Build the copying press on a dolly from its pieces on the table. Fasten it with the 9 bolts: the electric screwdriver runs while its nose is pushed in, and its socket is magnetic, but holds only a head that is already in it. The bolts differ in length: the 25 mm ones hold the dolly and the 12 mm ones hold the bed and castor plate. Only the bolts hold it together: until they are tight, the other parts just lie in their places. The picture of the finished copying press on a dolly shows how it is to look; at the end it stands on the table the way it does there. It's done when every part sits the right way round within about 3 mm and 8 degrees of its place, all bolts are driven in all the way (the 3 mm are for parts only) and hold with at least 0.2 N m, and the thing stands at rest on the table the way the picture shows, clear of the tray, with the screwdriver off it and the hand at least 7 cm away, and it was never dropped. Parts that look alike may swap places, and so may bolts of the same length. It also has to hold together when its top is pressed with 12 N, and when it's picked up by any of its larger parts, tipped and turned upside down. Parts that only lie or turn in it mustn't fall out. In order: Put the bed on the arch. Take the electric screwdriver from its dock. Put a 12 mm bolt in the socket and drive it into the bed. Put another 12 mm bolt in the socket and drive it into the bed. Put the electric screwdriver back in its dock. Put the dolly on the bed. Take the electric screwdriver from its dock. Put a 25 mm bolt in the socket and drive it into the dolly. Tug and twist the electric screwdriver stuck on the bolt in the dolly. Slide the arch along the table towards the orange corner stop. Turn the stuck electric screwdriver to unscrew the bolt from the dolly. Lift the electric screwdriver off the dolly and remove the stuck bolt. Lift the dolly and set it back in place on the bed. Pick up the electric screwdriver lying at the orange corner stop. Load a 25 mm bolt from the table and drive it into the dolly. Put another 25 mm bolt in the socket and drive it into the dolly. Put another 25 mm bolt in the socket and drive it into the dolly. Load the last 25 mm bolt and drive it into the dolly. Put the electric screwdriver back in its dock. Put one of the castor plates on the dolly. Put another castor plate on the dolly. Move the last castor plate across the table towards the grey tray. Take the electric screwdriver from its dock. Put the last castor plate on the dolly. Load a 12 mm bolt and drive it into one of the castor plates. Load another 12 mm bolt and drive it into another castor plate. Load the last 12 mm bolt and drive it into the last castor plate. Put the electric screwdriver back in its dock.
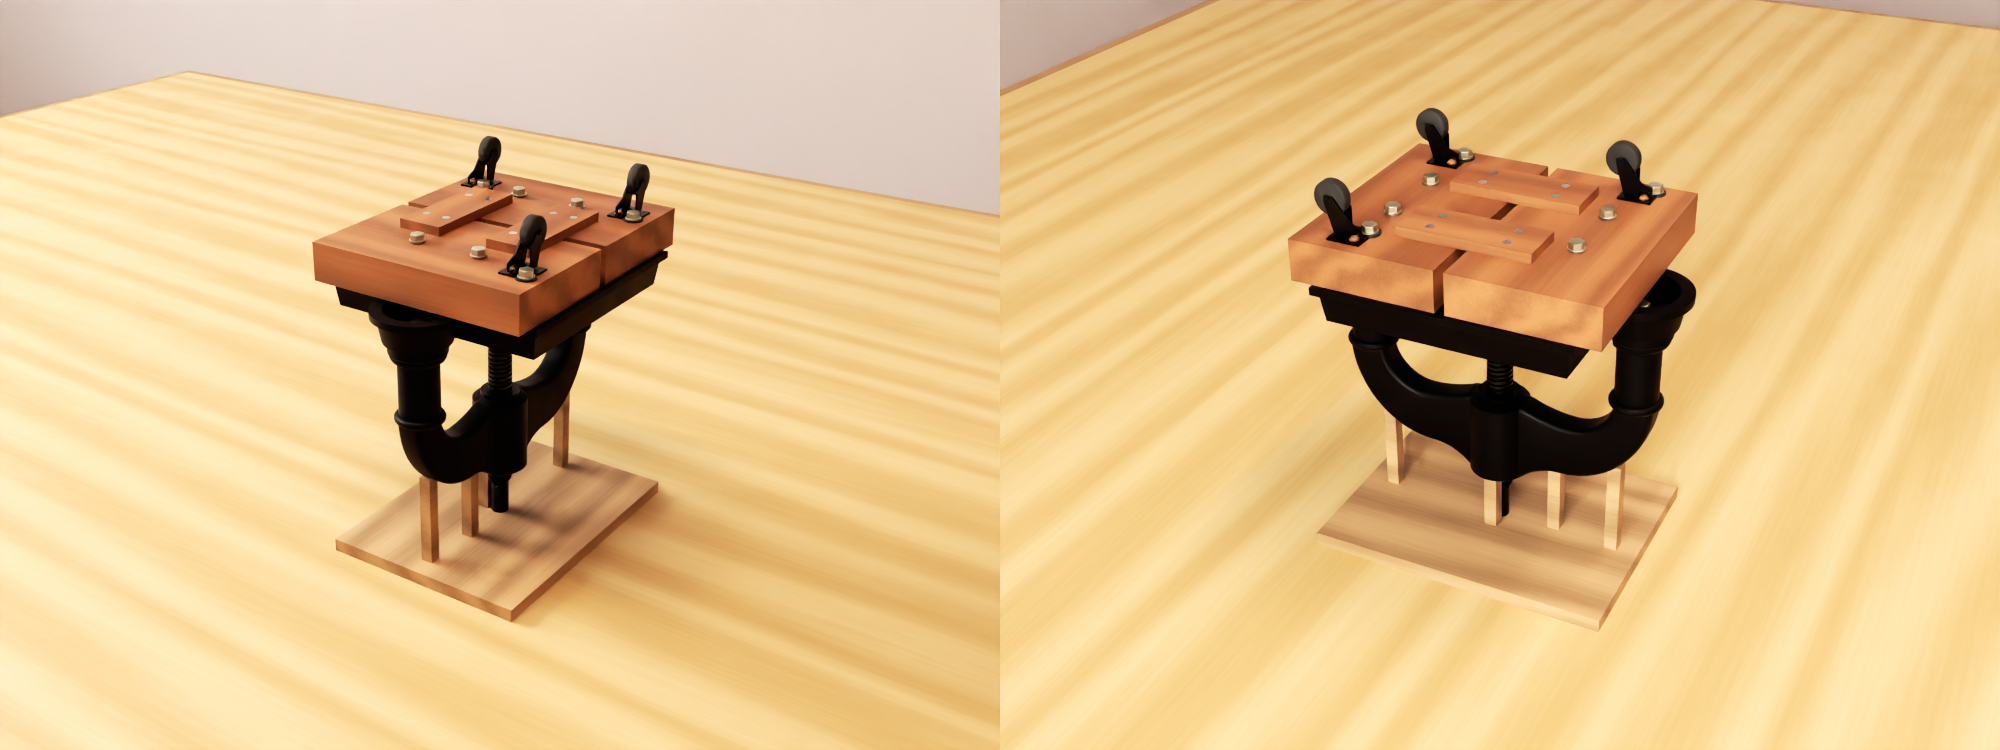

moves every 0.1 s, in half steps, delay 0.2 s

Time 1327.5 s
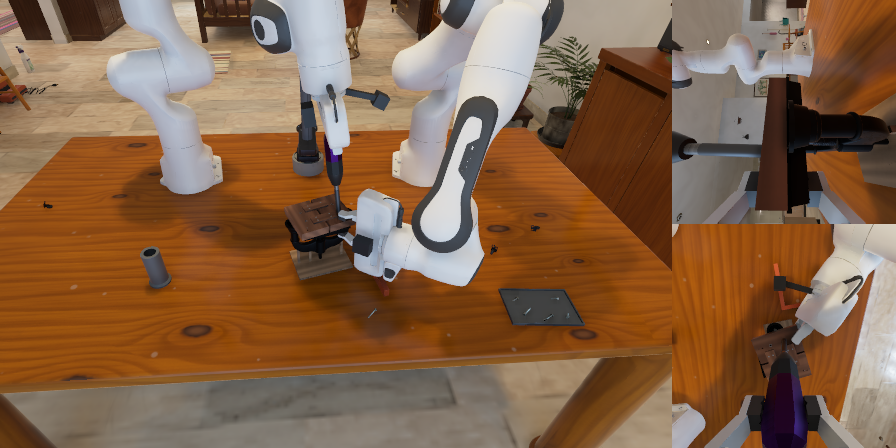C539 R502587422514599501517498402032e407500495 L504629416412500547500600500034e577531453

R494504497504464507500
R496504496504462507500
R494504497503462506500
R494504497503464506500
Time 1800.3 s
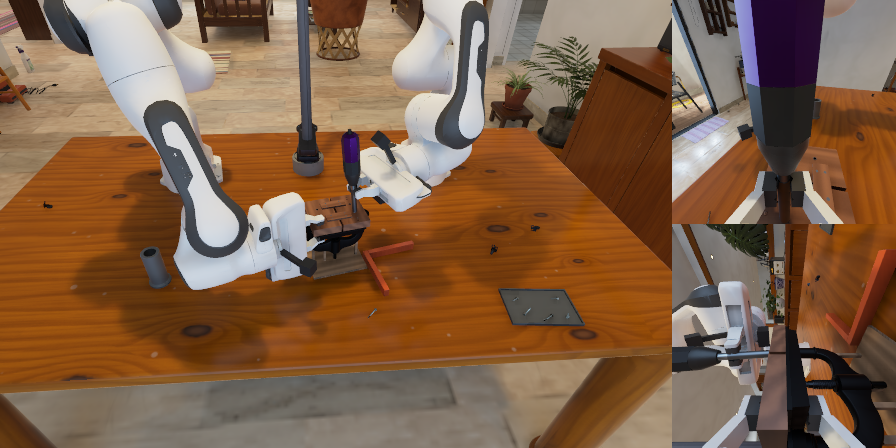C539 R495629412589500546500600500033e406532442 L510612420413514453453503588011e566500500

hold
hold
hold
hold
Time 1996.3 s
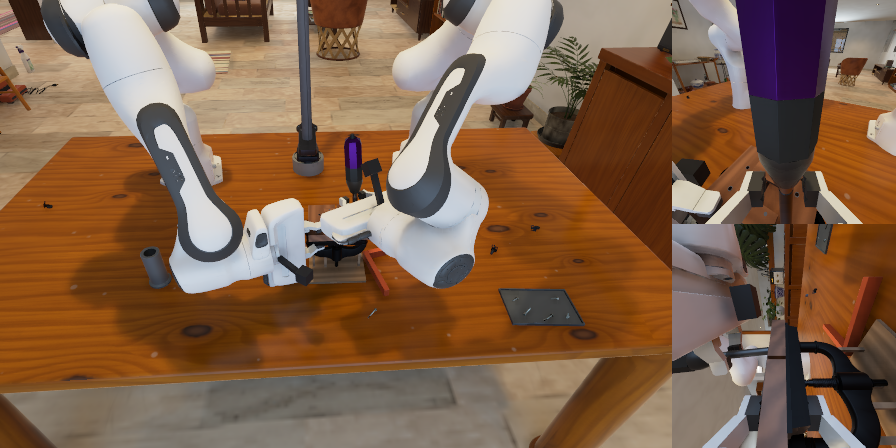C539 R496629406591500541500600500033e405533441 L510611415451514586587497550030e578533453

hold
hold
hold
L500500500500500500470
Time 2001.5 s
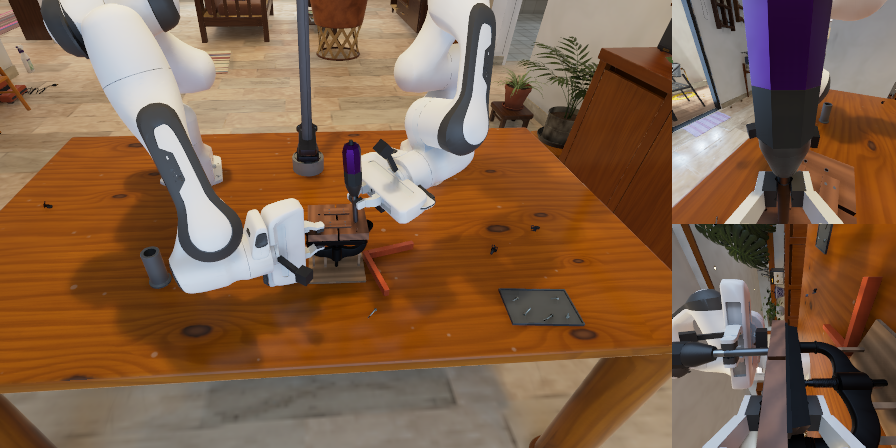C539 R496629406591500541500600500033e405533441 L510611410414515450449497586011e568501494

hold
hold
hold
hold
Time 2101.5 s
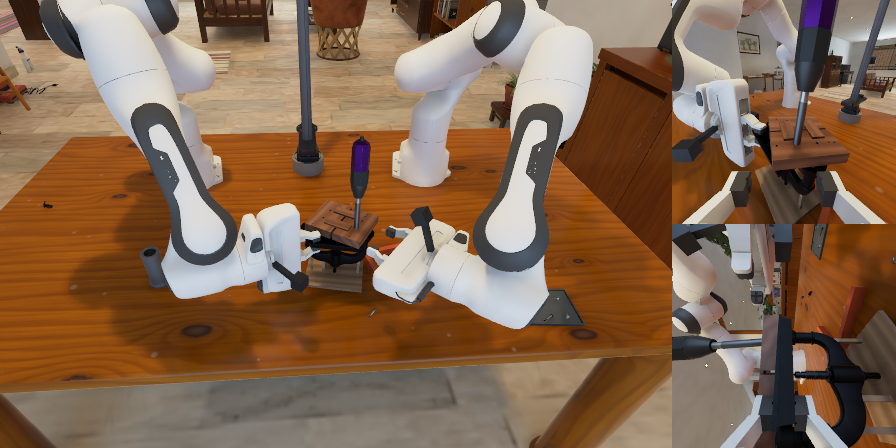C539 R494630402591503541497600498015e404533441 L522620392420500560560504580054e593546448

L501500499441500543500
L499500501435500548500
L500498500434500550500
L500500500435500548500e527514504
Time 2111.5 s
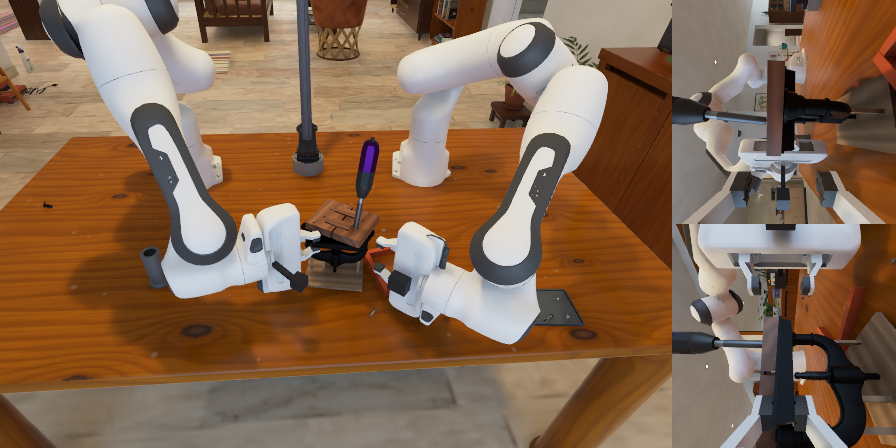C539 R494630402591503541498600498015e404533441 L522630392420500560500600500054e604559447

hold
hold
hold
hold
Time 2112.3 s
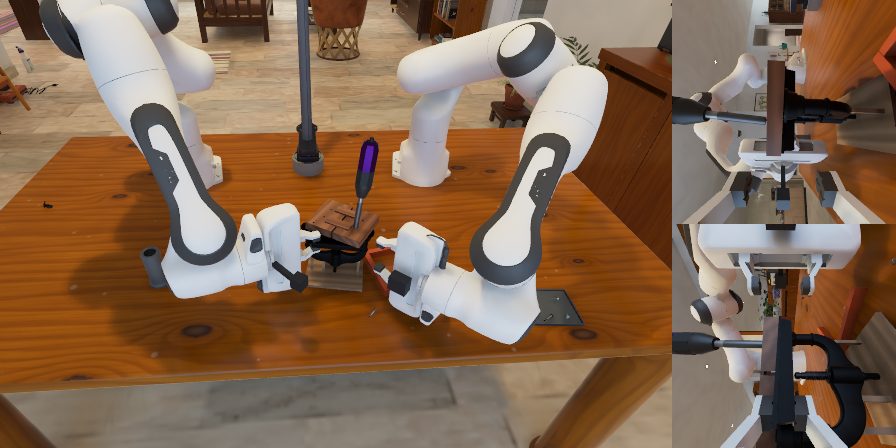C539 R494630402591503541498600498015e404533441 L522630392420500560500600500054e604559447

hold
R500496500
R500498500
R501500501
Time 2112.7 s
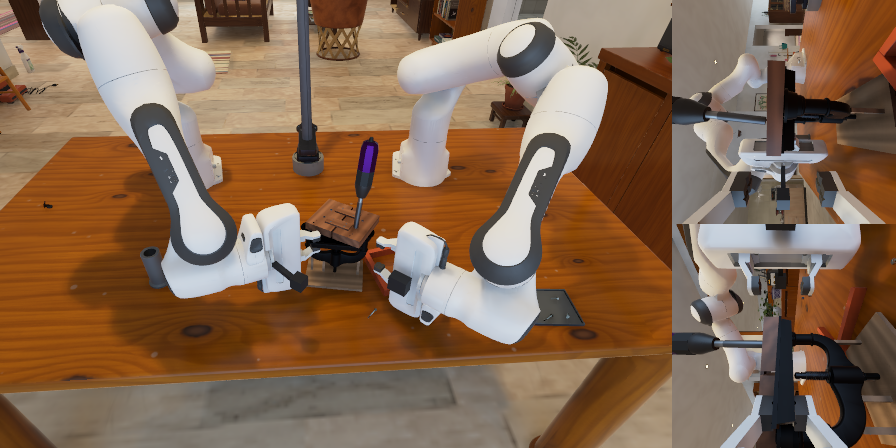C539 R494630402591503541498600498015e404534441 L522630392420500560500600500054e604559447

R501502501
R503502503
R504504501
R504504504
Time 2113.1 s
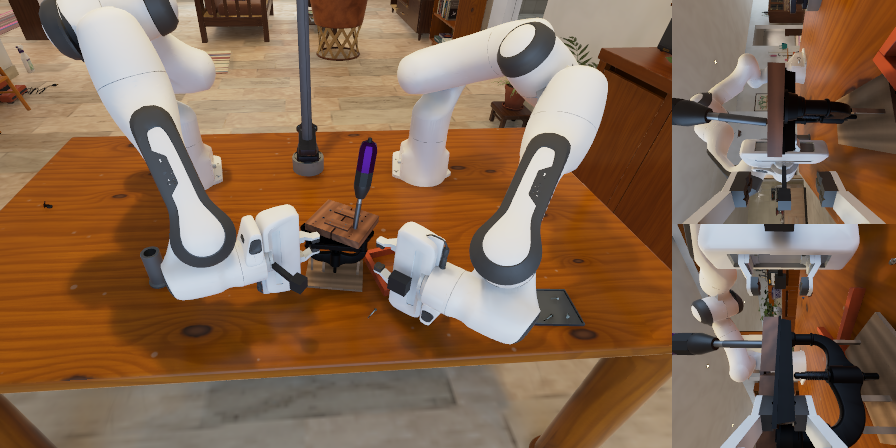C539 R493631402591502541498600499015e404534440 L522630392420500560500600500054e604559447

R504504504
R506504506
hold
hold
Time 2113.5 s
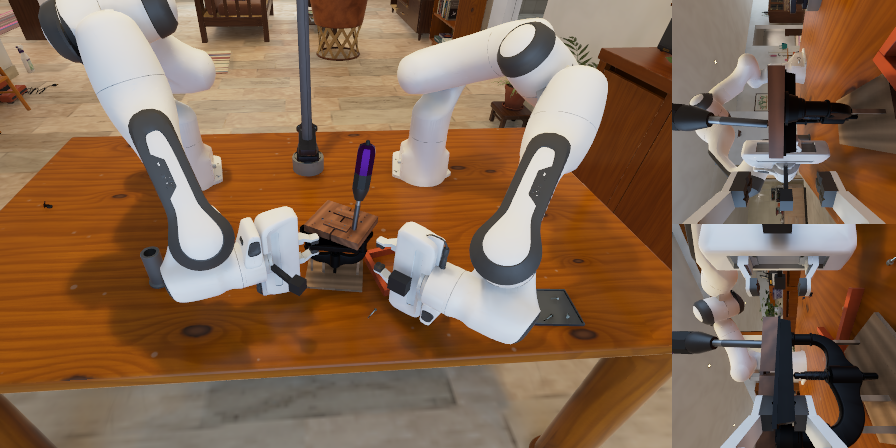C539 R493631401591501541499600500015e404535440 L522630392420500560500600500054e604559448

hold
hold
hold
hold
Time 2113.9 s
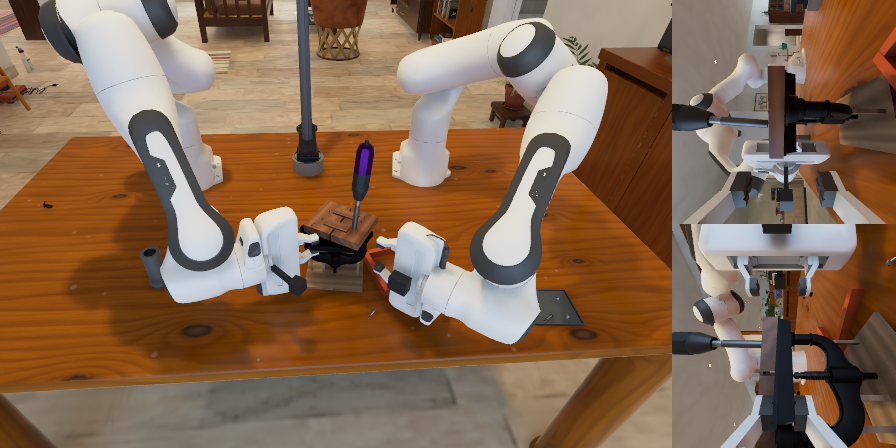C539 R493631401591501541499600500015e404535439 L522630392420500560500600500054e604559448

hold
hold
Le483488497
Le463474492
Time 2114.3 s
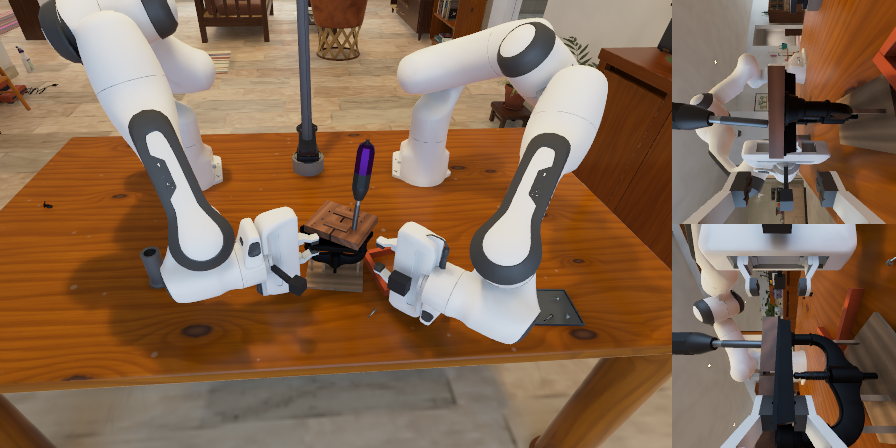C539 R493631401591501541499600499015e404535439 L522630392420500560500600500054e604559448

Le450468490
L500500500e449472492
Le449476492
Le449480492
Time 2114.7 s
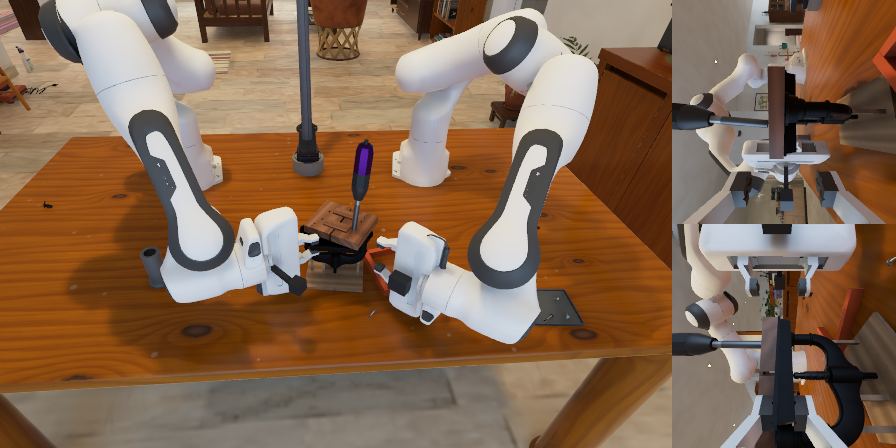C539 R493631401591501541499600499015e404535439 L523630392420500560500600500054e598554446

Le449484495
hold
Le484496499
hold
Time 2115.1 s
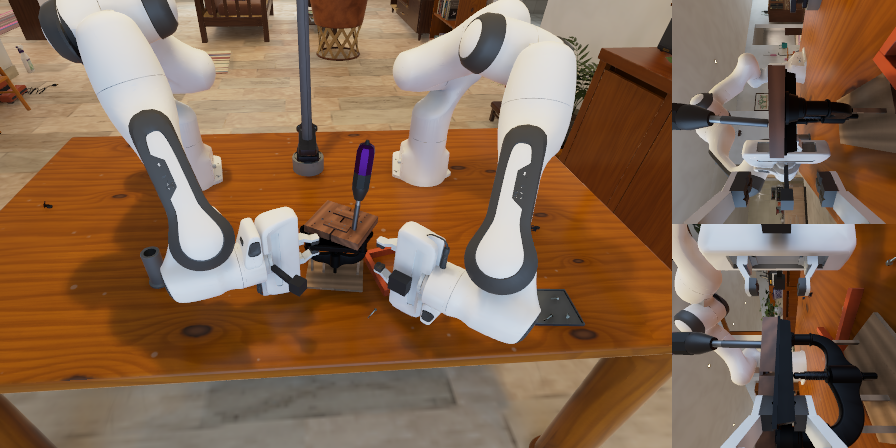C539 R493631401591501541499600499015e404535439 L522629392420501560500600499054e587550445

hold
hold
hold
hold
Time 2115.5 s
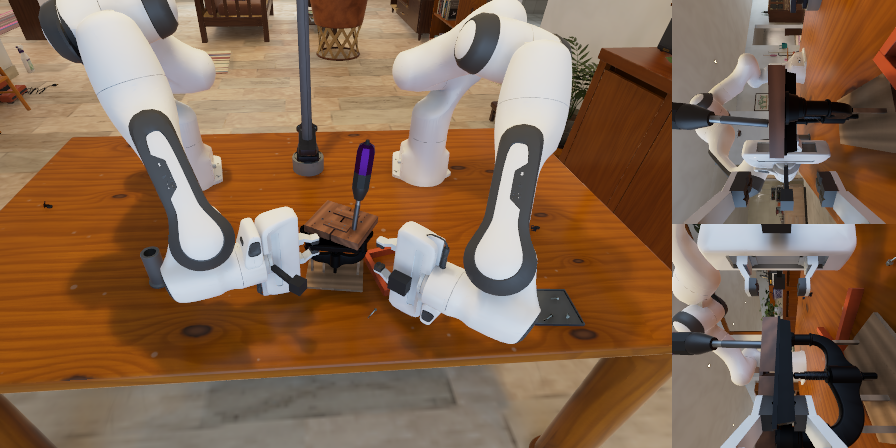C539 R493631401591501541499600499015e404535439 L522630392420500560500600500054e585549445

hold
hold
hold
hold
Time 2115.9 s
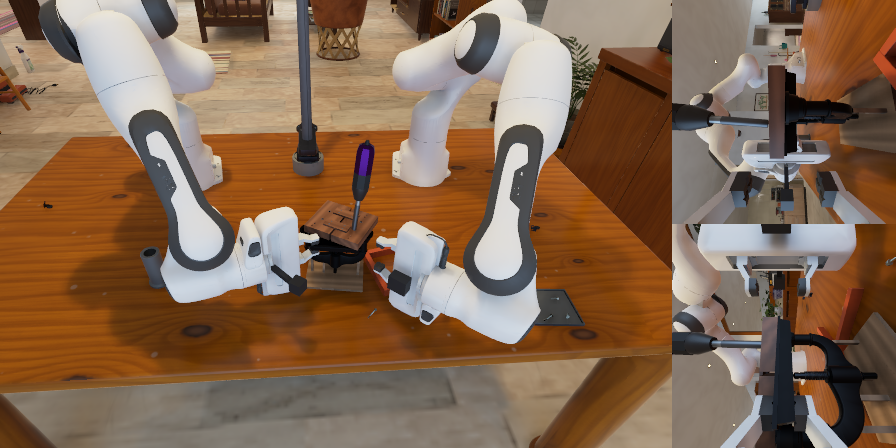C539 R493631401591501541499600499015e404535439 L522630392420500560500600500054e585549445

hold
hold
hold
hold
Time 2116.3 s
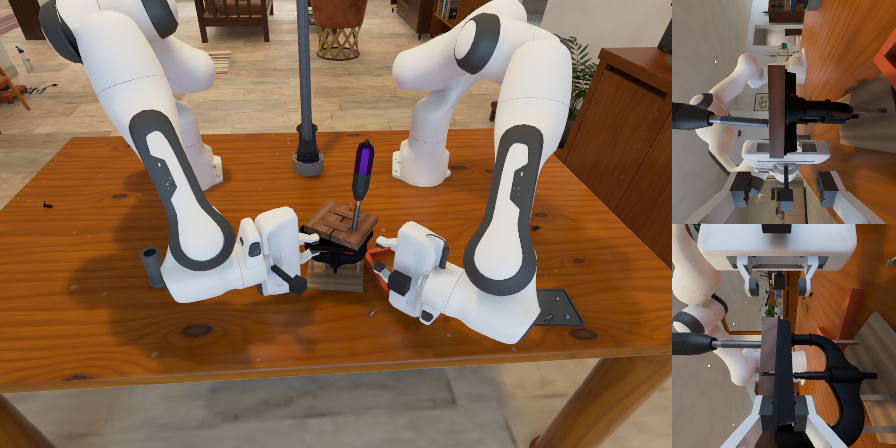C539 R493631401591501541499600499015e404535439 L522630392420500560500600500054e585549445

hold
hold
hold
hold
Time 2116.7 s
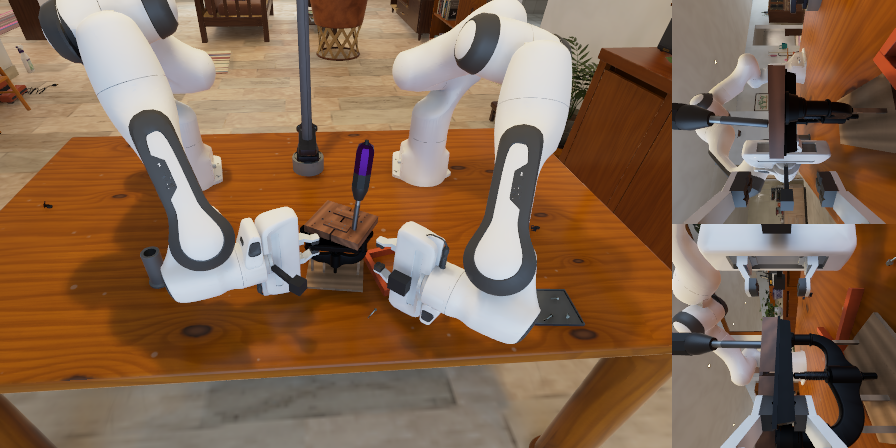C539 R493631401591501541499600499015e404535439 L522630392420500560500600500054e585549445

hold
hold
hold
hold
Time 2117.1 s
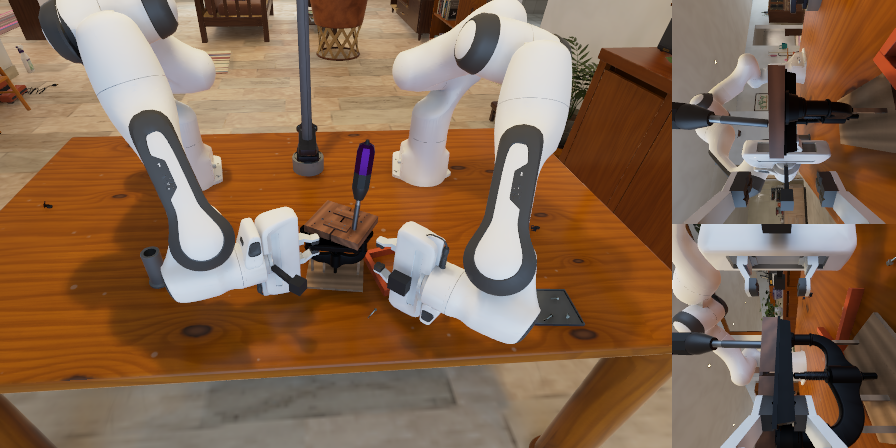C539 R493631401591501541499600499015e404535439 L522630392420500560500600500054e585549445

hold
hold
hold
hold
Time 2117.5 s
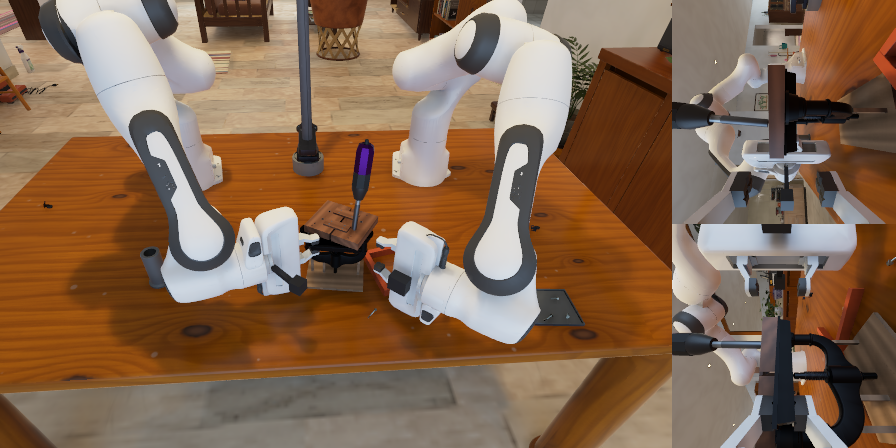C539 R493631401591501541499600499015e404535439 L522630392420500560500600500054e585549445

hold
hold
hold
hold
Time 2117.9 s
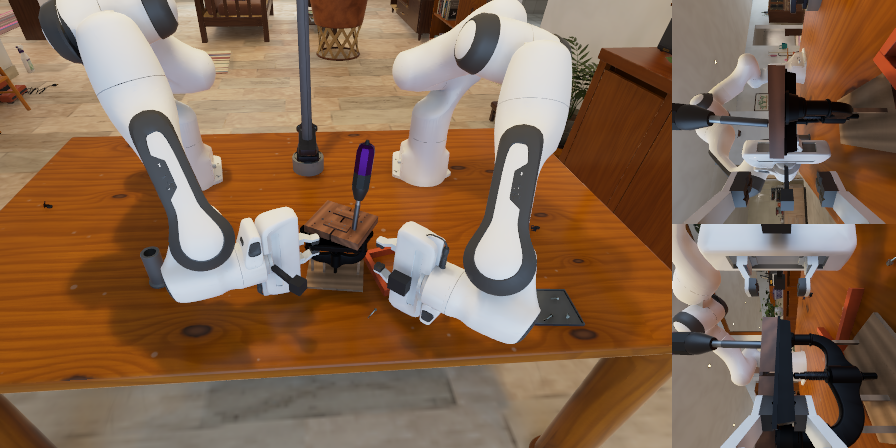C539 R493631401591501541499600499015e404535439 L522630392420500560500600500054e585549445

hold
hold
hold
hold
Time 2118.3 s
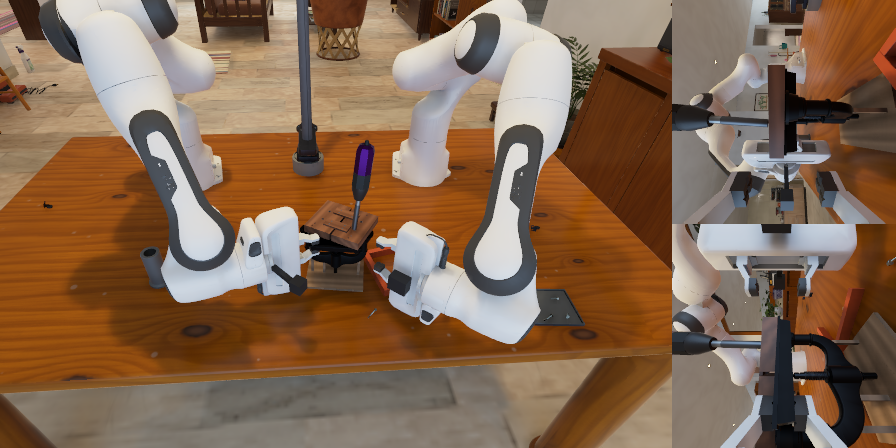C539 R493631401591501541499600499015e404535439 L522630392420500560500600500054e585549445

hold
hold
hold
hold
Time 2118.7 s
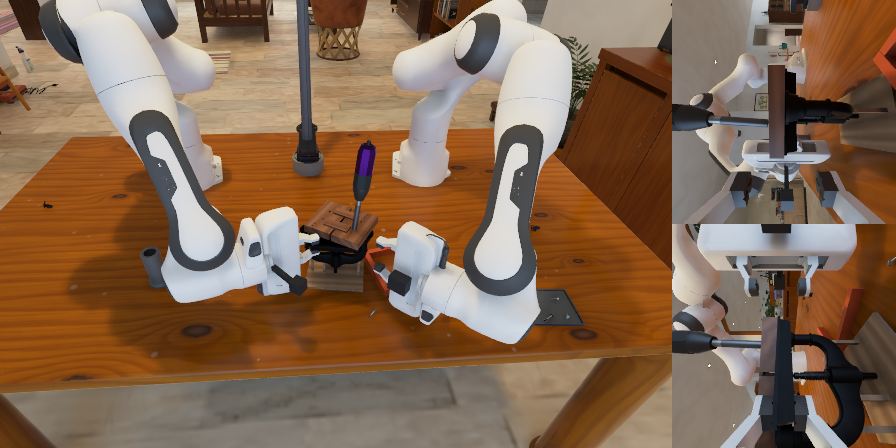C539 R493631401591501541499600499015e404535439 L522630392420500560500600500054e585549445

hold
hold
hold
hold
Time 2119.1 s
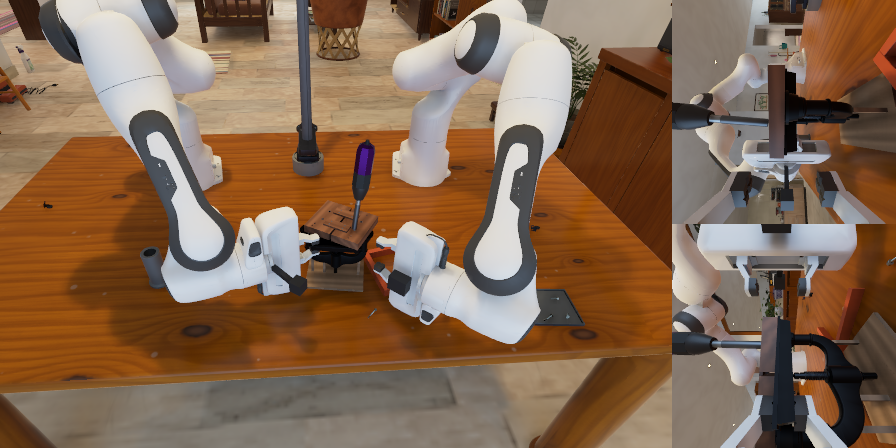C539 R493631401591501541499600499015e404535439 L522630392420500560500600500054e585549445

hold
hold
hold
hold
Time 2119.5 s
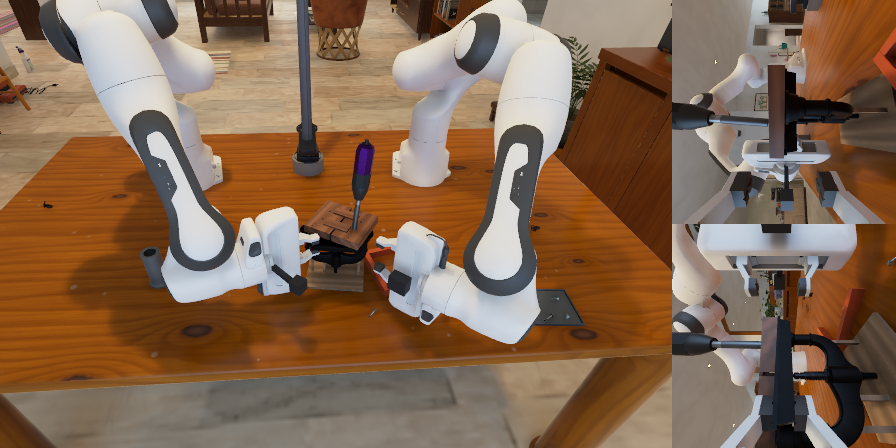C539 R493631401591501541499600499015e404535439 L522630392420500560500600500054e585549445

hold
hold
hold
hold
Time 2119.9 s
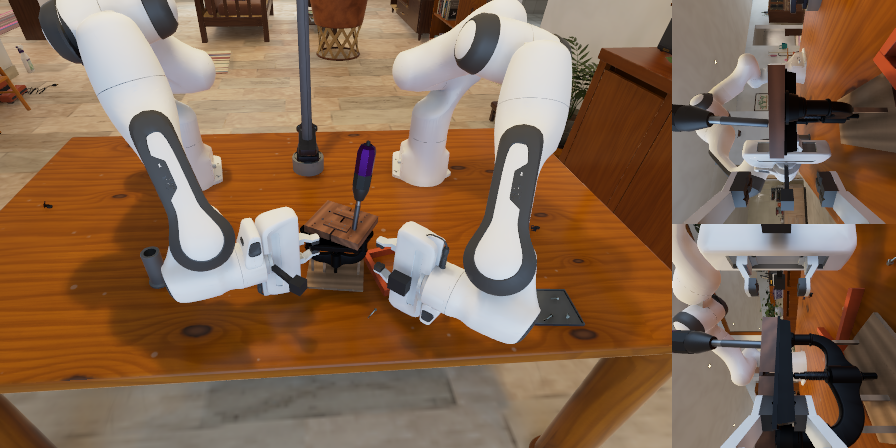C539 R493631401591501540499600499015e404535439 L522630392420500560500600500054e585549445

hold
hold
hold
L496500501
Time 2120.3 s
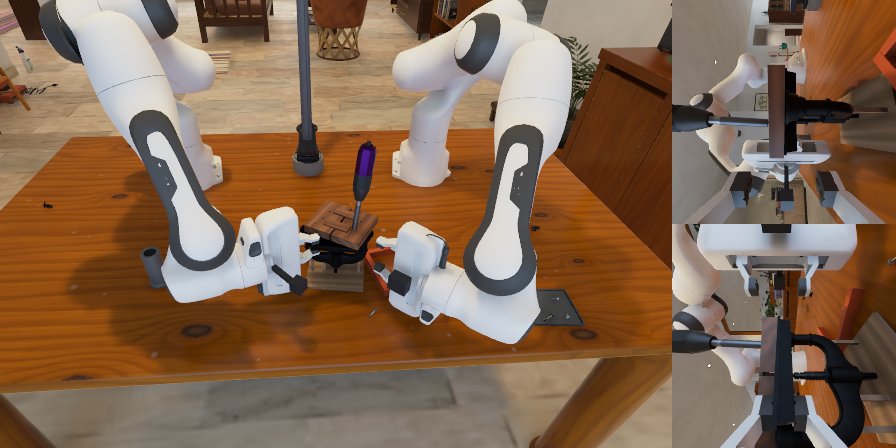C539 R493631402591501541499600499015e404535439 L522630392420500560500600500054e585549445

L489498506500498500500
L483498511
L479498513500498500500
L475498517
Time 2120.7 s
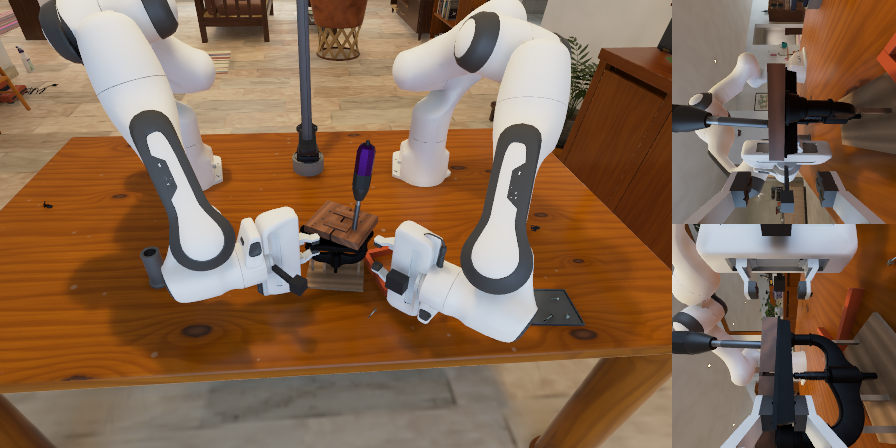C539 R493631402591501541499600499015e404535439 L520629393420500560500600500054e585548445

L470498521
L470500521
L472500520
L477502517
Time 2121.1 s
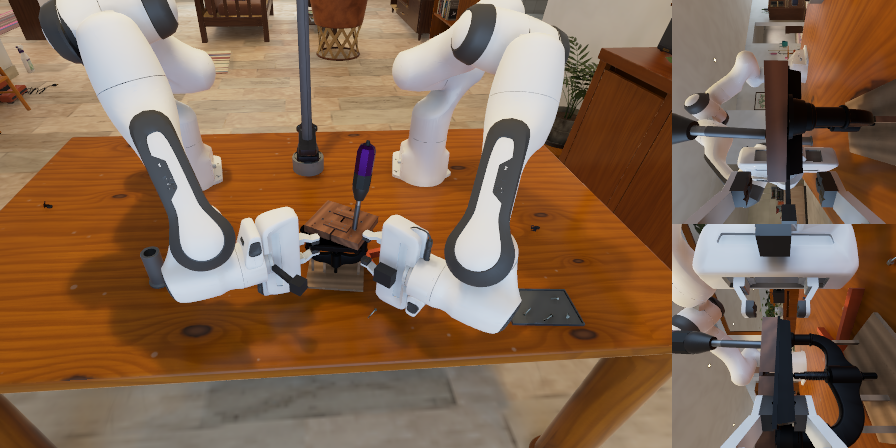C539 R493631402591501541499600499015e404535439 L515629397419500559500600500054e583546446

L483500514
L489500509
hold
hold
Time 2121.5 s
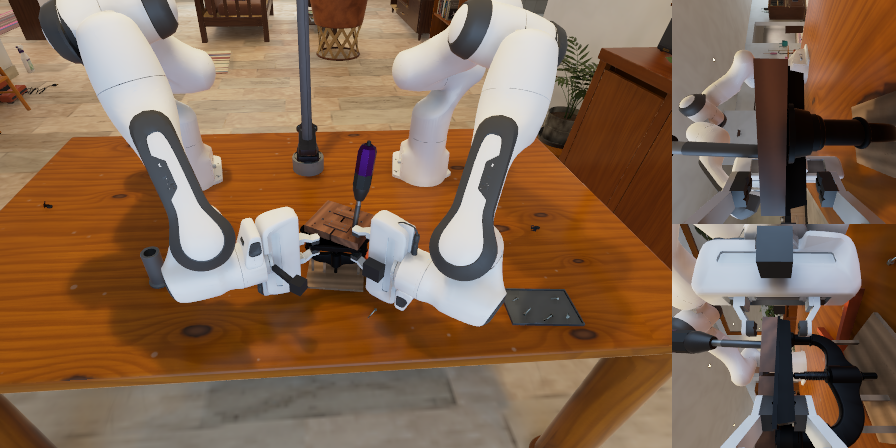C539 R493631402591501541499600499015e404535439 L510629401419500559500600500054e581543447

L500500500500498500460
L500498500500498500460
L500498500500500500460
L500500500500500500460
